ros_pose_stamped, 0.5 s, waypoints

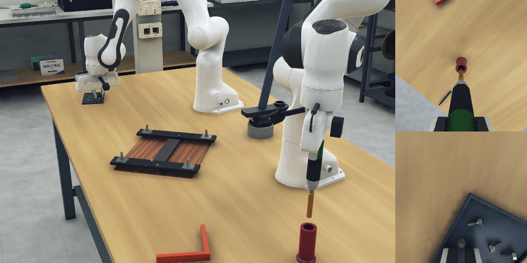R 484 -669 20, 0 0 -100, 98 21 0, 8. L 271 734 296, 2 -1 -100, -70 -72 -1, 30. Camera 909 1616 789, -34 -86 -39, -93 38 -1
right_pose: {position: {x: 0.4837, y: -0.6687, z: 0.0197}, orientation: {x: 0.628, y: 0.778, z: -0.001, w: 0.001}}
right_gripper: {position: 0.0080}
left_pose: {position: {x: 0.2709, y: 0.7342, z: 0.2956}, orientation: {x: 0.927, y: -0.376, z: 0.013, w: 0.001}}
left_gripper: {position: 0.0296}

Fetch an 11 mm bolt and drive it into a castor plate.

right_pose: {position: {x: 0.4837, y: -0.6688, z: 0.0181}, orientation: {x: 0.632, y: 0.775, z: 0.000, w: 0.002}}
right_gripper: {position: 0.0090}
left_pose: {position: {x: 0.2710, y: 0.7342, z: 0.2964}, orientation: {x: 0.927, y: -0.376, z: 0.013, w: 0.000}}
left_gripper: {position: 0.0002}
